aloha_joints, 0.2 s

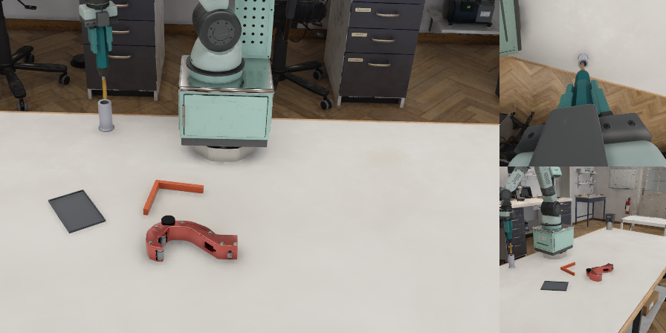R joints 78 13 -28 131 11 38 -141, -77 -355 270, 1 1 -100, 44 -90 0, 32. Camera 1730 -38 1091, -83 6 -56, 4 100 5
[1.363, 0.232, -0.495, 2.294, 0.186, 0.657, -2.460, 0.34]

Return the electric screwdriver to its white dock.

[1.361, 0.229, -0.496, 2.293, 0.183, 0.661, -2.457, 0.00]
